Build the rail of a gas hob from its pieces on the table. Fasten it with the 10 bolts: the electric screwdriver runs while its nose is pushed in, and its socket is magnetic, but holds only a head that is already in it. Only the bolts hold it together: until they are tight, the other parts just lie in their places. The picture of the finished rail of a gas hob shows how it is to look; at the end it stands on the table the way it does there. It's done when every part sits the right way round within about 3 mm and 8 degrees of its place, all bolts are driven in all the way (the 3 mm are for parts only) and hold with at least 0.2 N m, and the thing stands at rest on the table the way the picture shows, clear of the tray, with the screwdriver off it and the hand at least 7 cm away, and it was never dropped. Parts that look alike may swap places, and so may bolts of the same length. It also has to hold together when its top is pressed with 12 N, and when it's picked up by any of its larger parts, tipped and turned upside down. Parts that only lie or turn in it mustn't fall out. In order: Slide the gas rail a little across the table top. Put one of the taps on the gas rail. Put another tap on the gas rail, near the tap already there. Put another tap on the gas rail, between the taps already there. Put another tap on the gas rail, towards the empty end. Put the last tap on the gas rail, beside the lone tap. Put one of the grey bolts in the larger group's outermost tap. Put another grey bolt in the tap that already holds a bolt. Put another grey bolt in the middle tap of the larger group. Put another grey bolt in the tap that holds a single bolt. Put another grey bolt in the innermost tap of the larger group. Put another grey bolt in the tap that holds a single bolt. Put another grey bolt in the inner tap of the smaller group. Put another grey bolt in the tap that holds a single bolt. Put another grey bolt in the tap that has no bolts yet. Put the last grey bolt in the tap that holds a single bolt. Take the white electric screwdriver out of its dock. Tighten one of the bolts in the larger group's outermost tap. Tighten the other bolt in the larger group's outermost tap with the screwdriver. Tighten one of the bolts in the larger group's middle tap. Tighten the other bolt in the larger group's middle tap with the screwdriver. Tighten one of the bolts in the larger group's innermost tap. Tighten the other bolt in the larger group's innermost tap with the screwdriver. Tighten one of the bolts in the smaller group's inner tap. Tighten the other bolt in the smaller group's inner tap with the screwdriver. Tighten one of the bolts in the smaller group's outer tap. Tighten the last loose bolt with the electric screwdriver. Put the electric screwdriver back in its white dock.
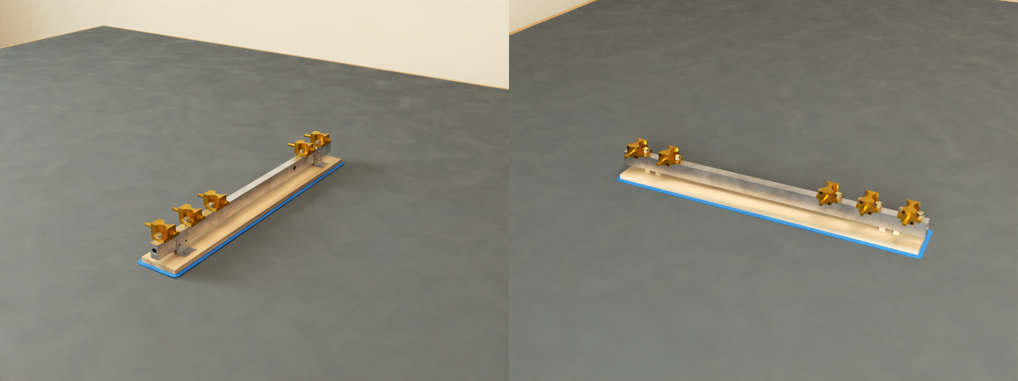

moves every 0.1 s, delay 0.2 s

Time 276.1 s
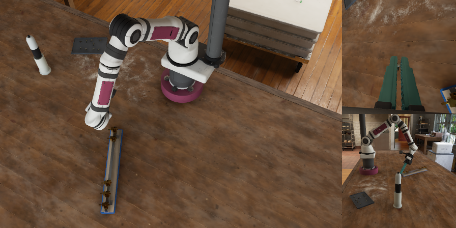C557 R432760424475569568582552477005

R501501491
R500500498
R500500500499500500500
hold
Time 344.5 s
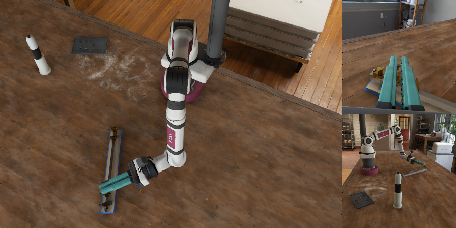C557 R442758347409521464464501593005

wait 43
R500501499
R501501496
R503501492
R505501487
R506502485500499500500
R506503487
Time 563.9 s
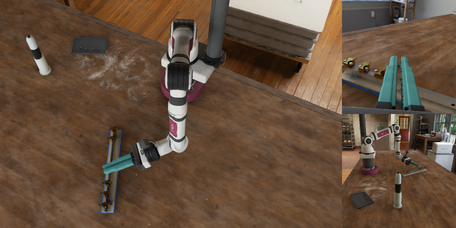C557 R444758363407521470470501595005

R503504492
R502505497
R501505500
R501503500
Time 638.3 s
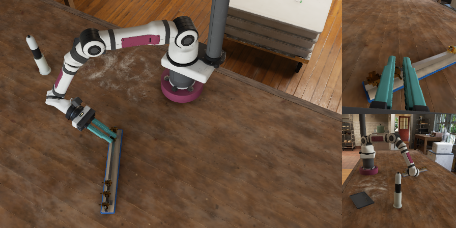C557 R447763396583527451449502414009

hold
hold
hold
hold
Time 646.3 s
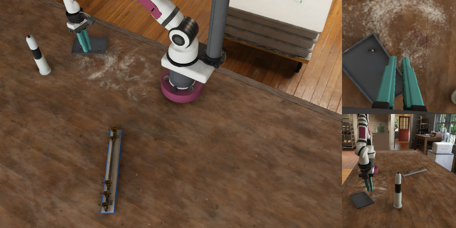C557 R408765508507599487440494421009

R497506505502501502500
R499504501
hold
hold
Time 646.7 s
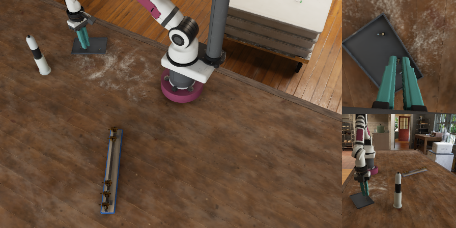C557 R406768513503600492439496421009

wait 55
R501501500
R501502500
R501504499
R502506497
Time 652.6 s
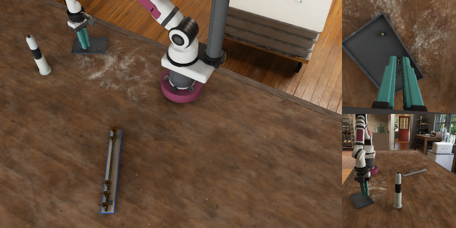C557 R406769513503600492439496421009

R502507497
R501506499500499500500
R500505500
R500503499
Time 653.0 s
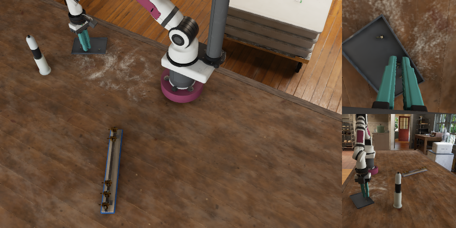C557 R406771513503600492439496421009

R501502499
hold
hold
hold
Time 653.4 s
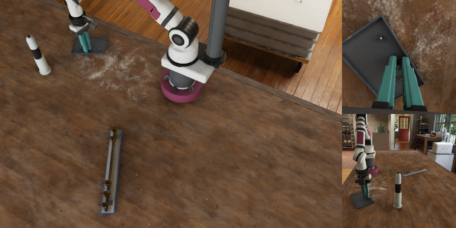C557 R406773512503600492439496421009

hold
hold
R500500500500500500497
hold
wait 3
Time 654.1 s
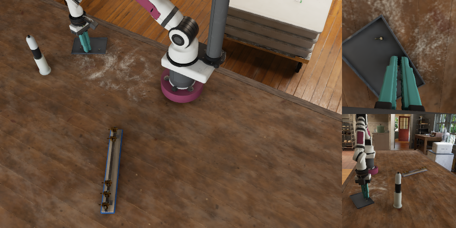C557 R407773512503600492439496421005

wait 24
R500500500
R499497500
R500493498
R503489493498500498500
R506488486496499496500
R510489476494498494500
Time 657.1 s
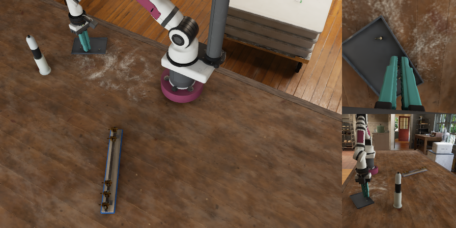C557 R407769510505599491439495421005

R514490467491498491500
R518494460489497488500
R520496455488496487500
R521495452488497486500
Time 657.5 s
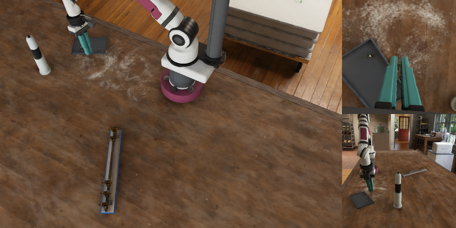C557 R413766498516597481441494419005

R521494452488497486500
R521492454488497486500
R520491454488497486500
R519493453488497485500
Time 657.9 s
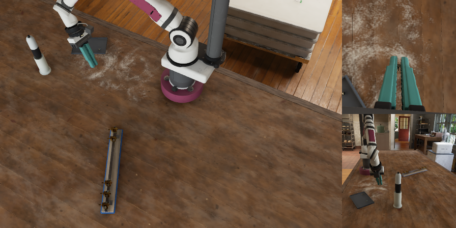C557 R422763477536587467444492418006

R520495452489498485500
R520495454490498485500
R521495455490498485500
R521495455490498485500
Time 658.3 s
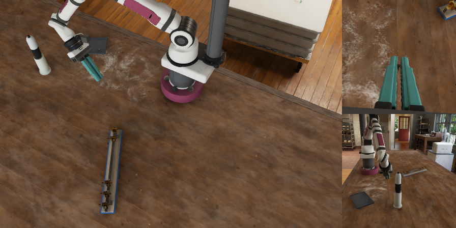C557 R430760457555572457446492417005

R521495455491499485500
R520495454492499484500
R519494453492499484500
R520493453492499485500
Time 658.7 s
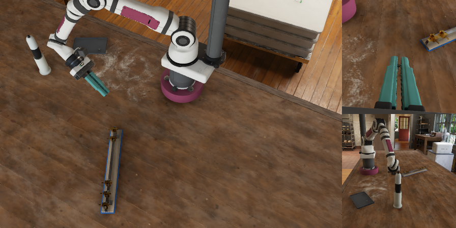C557 R439758437570552451446494416005

R519493455493500485500
R518496457494500485500
R516499461494500486500
R512503470496501490500
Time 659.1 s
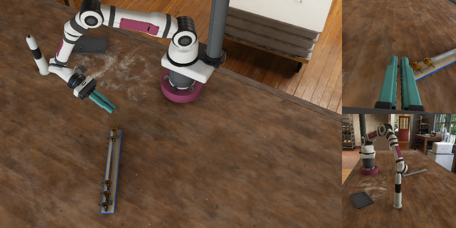C557 R447755417581530449447498415005

R508506480498501493500
R503506489499501496500
R501505496
hold
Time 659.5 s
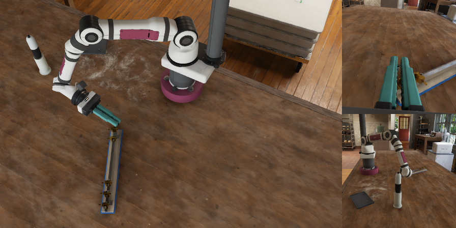C557 R451757408584518448447501415005

hold
hold
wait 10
R500498500
R500496500
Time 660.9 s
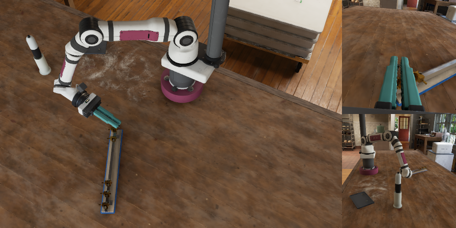C557 R451758408583518448447501415005

R499494503500500501500
R497492508502500502500
R492493518505500504500
R489497528508500506500
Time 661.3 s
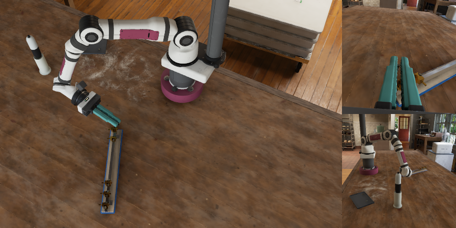C557 R450755409583520447446501416005

R486502536510501508500
R484505542512502510500
R483506545514503511500
R483506546515503511500
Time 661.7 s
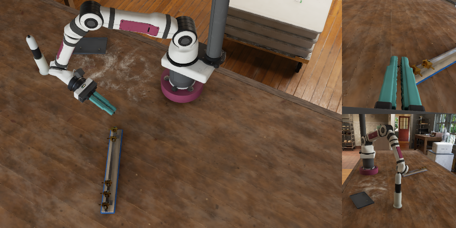C557 R444755424578537449443506418005

R483507545515503511500
R484506543514504511500
R484505544515505512500
R483505545515506512500
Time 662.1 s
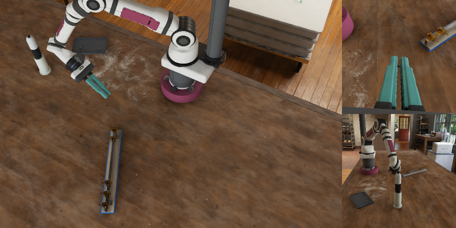C557 R437758444567559454436513424005

R483505545515507511500
R482506545515507511500
R482507545515507512500
R481507546515508512500
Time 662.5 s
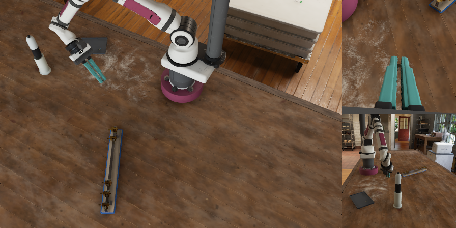C557 R430760463551578463426517434005

R481506547515509512500
R483506547515509512500
R483506548515510513500
R482506549514510513500
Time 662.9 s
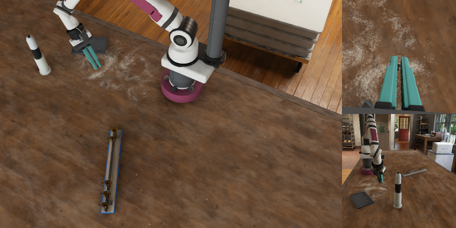C557 R421763486529593477414514450005

R481506548514510512500
R483506545514510512500
R486508538512509511500
R488511531510507509500
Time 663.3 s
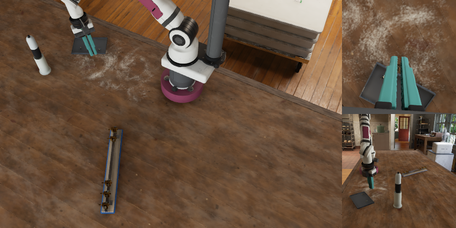C557 R414766506509599492406506466005

R491513520507504506500
R495513510504502504500
R498510504
R499507500
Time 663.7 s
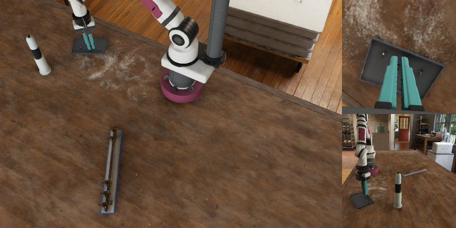C557 R411771513502600500404502472005

hold
hold
R500501500
R500501500500500500514
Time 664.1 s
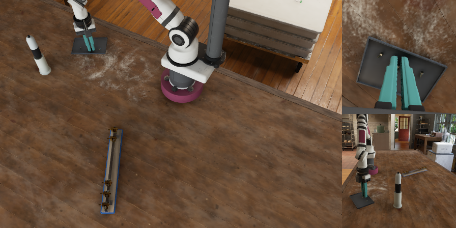C557 R411772513501600501404501472005

R500500500500500500504
hold
hold
hold
